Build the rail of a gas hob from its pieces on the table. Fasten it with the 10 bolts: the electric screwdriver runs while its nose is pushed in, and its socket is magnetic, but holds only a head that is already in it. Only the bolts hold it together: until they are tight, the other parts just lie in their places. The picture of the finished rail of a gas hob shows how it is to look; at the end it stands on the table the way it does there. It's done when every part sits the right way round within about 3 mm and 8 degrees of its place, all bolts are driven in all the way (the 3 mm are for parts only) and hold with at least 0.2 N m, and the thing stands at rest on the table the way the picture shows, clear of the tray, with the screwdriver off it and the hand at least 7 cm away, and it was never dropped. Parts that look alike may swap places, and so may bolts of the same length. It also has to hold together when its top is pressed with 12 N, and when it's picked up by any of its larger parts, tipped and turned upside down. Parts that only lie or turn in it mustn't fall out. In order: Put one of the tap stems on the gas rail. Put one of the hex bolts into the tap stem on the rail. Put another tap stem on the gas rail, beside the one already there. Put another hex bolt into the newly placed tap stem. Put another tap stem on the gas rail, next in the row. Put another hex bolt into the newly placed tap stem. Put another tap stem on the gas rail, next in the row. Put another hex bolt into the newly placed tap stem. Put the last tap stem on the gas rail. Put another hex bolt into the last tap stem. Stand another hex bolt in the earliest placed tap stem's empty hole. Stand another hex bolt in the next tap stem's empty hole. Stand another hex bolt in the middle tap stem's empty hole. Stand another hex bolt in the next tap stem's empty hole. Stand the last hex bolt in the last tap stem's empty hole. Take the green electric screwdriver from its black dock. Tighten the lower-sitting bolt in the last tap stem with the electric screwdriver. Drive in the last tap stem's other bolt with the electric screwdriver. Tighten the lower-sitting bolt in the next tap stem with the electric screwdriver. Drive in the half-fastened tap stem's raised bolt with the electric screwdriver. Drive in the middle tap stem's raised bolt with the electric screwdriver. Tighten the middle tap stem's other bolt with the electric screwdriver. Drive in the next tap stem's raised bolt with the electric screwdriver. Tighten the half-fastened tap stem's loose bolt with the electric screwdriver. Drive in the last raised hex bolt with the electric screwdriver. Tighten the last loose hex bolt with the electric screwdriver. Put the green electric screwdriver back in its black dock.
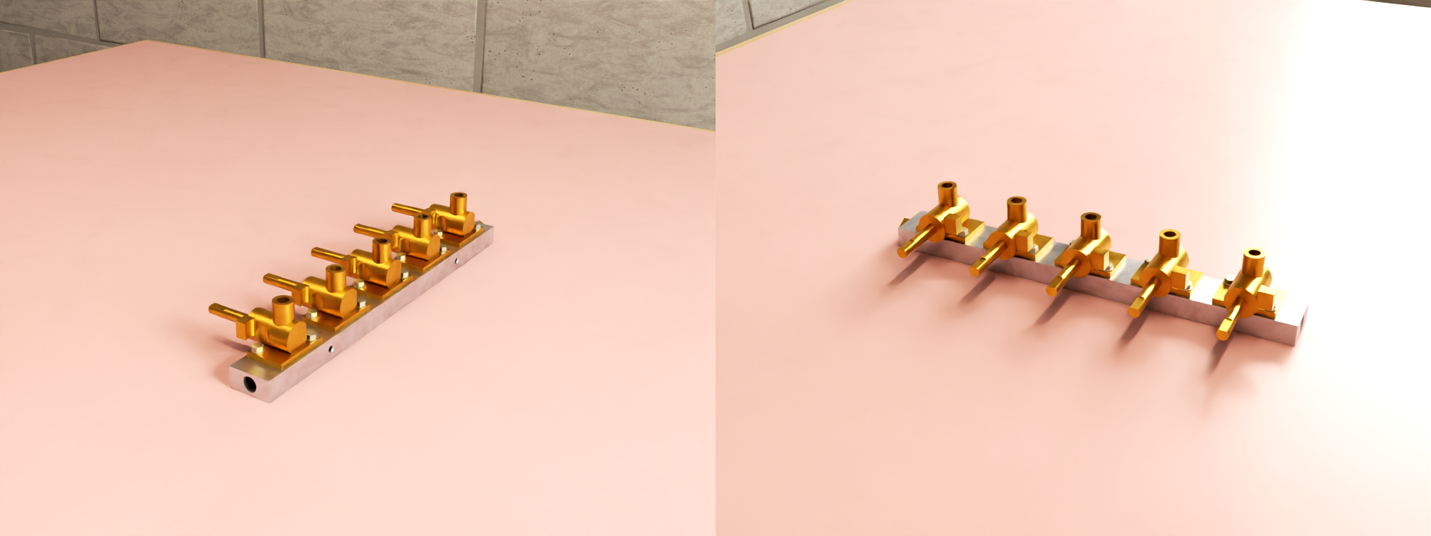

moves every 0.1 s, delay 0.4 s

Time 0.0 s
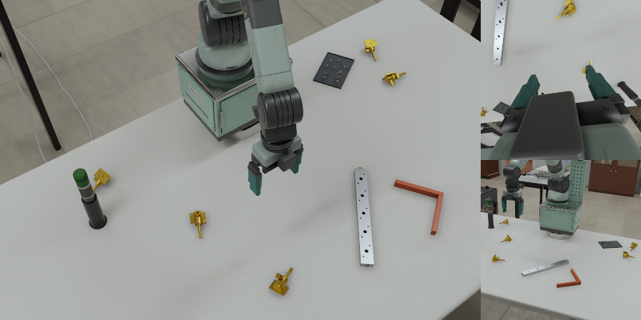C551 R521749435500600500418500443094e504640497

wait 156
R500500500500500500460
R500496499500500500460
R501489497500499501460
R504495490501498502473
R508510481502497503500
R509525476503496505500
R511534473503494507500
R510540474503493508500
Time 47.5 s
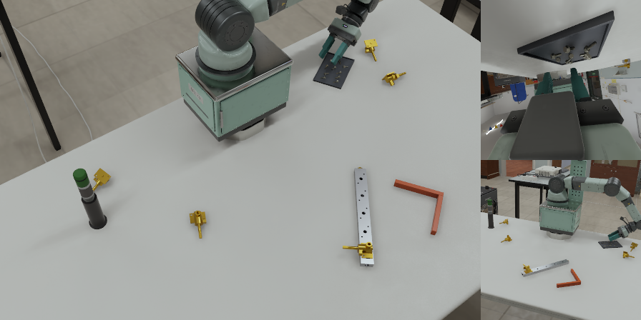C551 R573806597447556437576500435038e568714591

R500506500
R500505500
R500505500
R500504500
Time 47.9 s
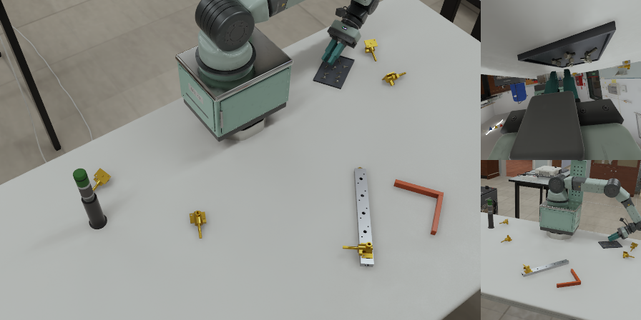C551 R573809597447556437576500435014e568716591

R500504500
R500503500
R500503500
R500502500
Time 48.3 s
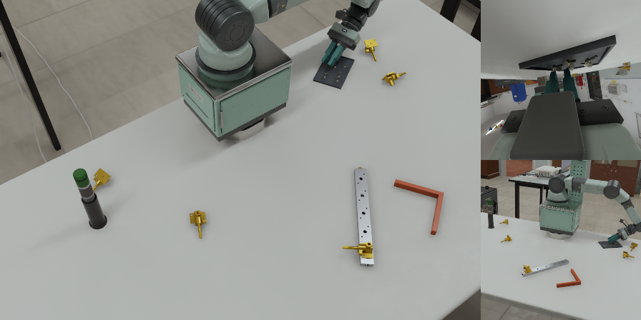C551 R573811597447556437576500435014e568719591

R500500500
hold
hold
hold
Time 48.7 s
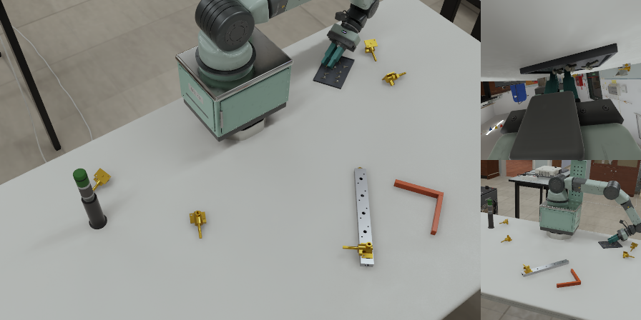C551 R573812597447556437576500435014e568720591

hold
hold
hold
hold
R500500500500500500486
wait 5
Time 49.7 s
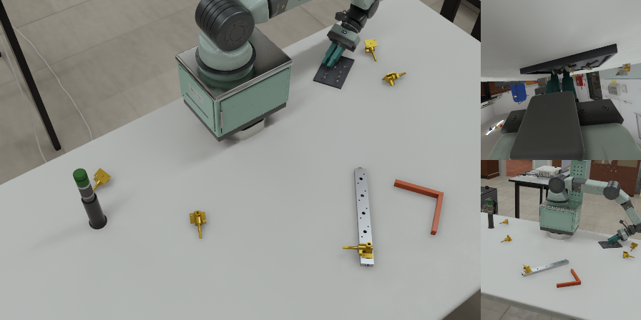C551 R573812597447556437576500435009e568720591

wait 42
R500498499
R500490499
R501482496500501499500
R502476485498504495500
R503476471495507491500
R504477458493509487500
R505481450492511485500
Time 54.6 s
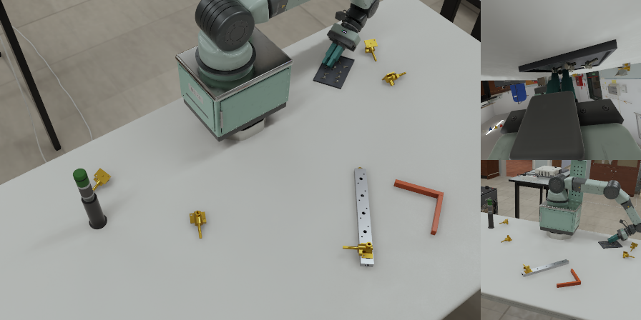C551 R573811596447556437576500435009e568718591

R505486448492513483500
R505489447492514482500
R506491448492514482500
R506493449492515481500
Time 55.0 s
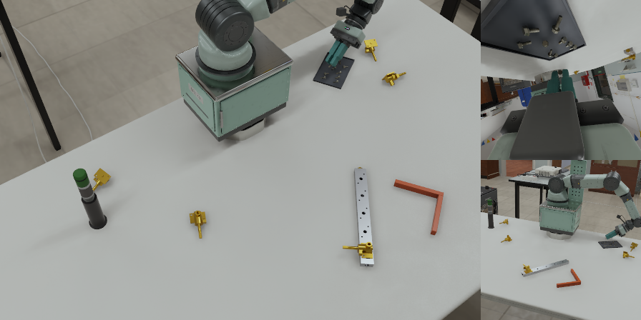C551 R574801585448559438569486429009e570702585

R506494450491516480500
R506495451491517481500
R506496452492517481500
R506497452493518481500
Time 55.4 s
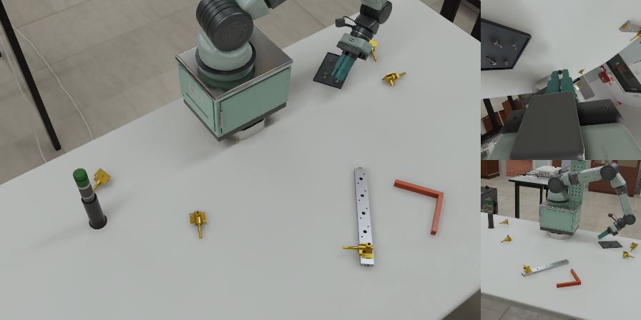C551 R576796563452565441548463420009e570687576

R506497453493518481500
R506497452493519481500
R505498453493519481500
R504500452494519482500
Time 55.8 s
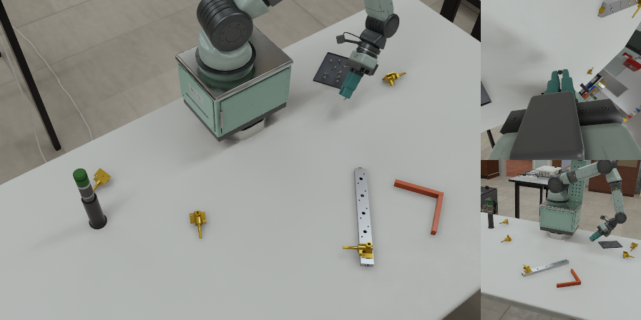C551 R579794541457571444513443419009e568679569

R505500452494520482500
R505500453494520482500
R505500452495521482500
R503501451496521482500
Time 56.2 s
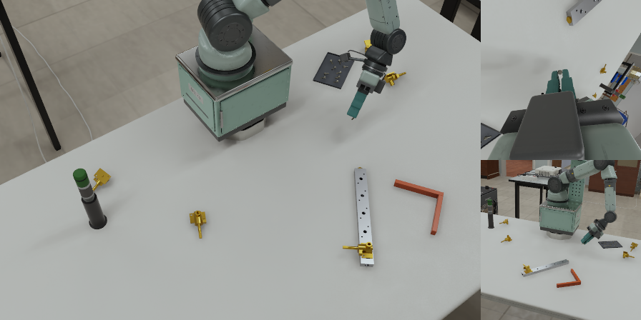C551 R582793521463577448473438427009e568675562

R503502451496521482500
R502502451496522483500
R501502450496522484500
R500502450497521485500
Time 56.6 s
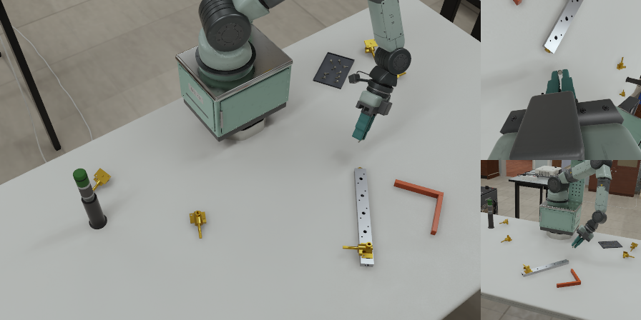C551 R584793500469582452437445446009e570674553

R500503448498521485500
R500503449498520485500
R500503447498520486500
R500504447499519487500
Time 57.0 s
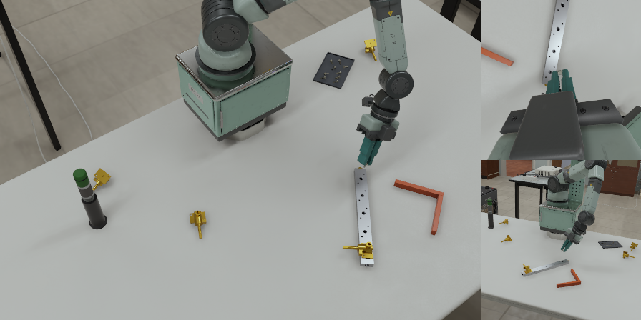C551 R585794479475587457411462474009e572675540

R500506447499519488500
R500508450499517489500
R499508457499513492500
R499509468500509494500
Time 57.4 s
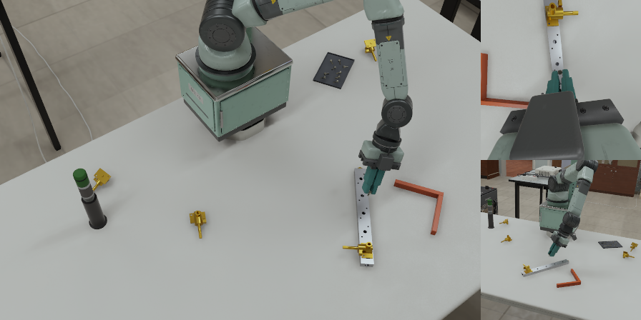C551 R585795456482590461402482504009e572677522

R500510483500505496500
R501509494
R501505499
R500502500500500500500
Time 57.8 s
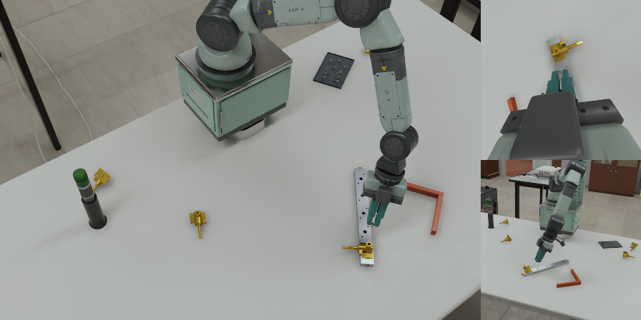C551 R585798435486592464404497529009e569683505

R500500500
hold
hold
hold
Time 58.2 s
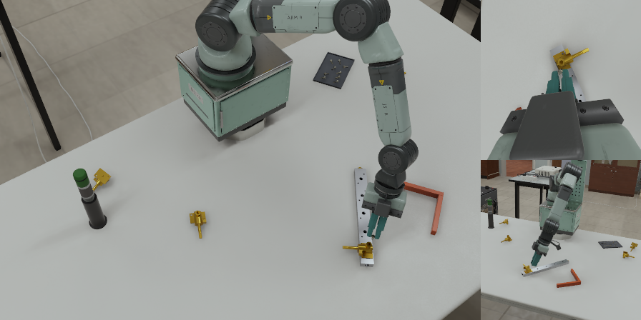C551 R585802430488593465406500533009e568687500

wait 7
R500501500
R500503500
R500505500
R501506501
R501506501
R500506501
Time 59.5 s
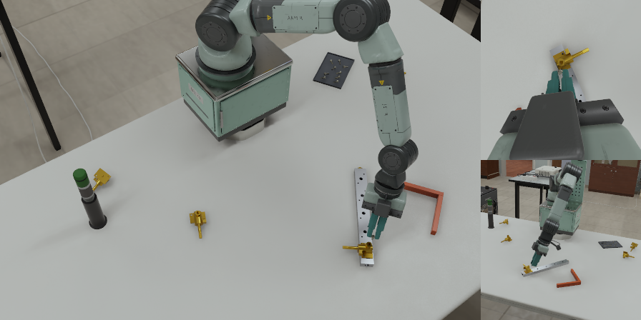C551 R585802430488593465406500533009e568687500

R499506500
R500506500
R500506500
R500506501
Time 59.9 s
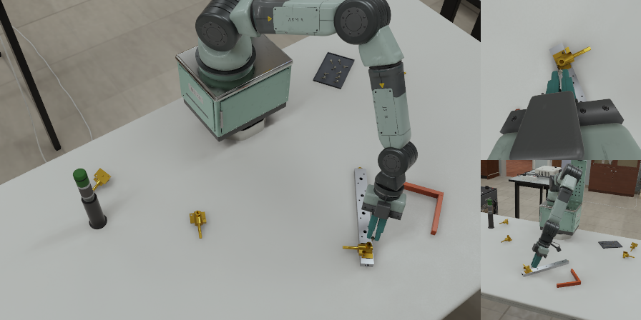C551 R586804430488593465406500533009e569689500

R500506501
R501504500
R501503499
R500502500
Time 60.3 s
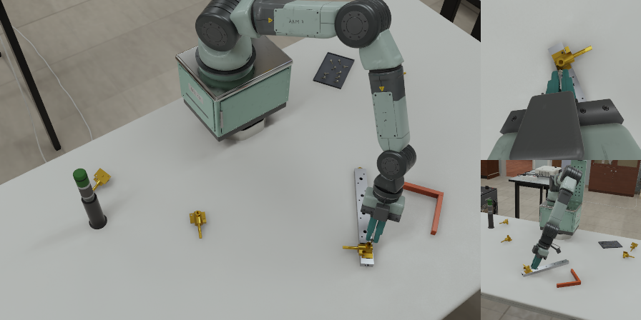C551 R585807431488593465406500533009e569690499

R500502500
R500502500
R500503500
R500503500
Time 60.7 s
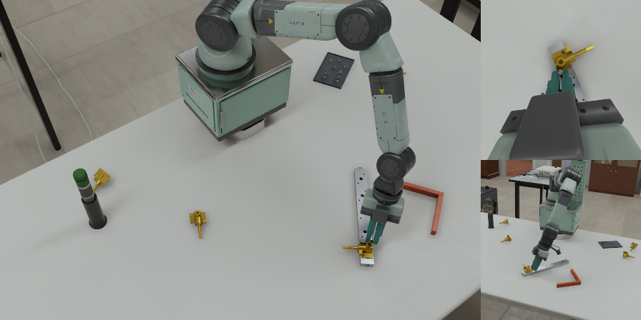C551 R586809431488593465406500533009e570692499

R500500500
hold
hold
hold
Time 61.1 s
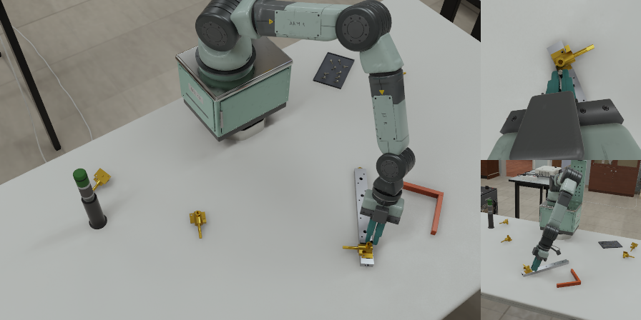C551 R586809431488593465406500533009e570693499

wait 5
R500501500
R500502500
R500503500
hold
R500502500
hold
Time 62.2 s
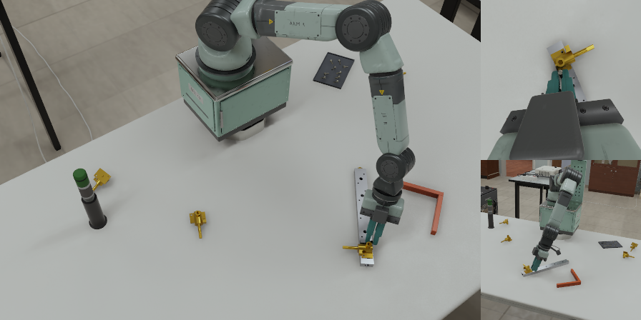C551 R586809431488593465406500533009e570693499

hold
hold
hold
hold
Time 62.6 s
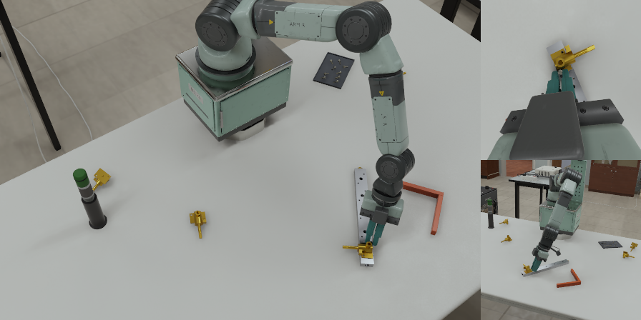C551 R586810431488593465406500533009e570693499

hold
R500500500500500500515
R500500500500500500504
hold
R501497501
R501493503
R501489504
R502486505500500500526
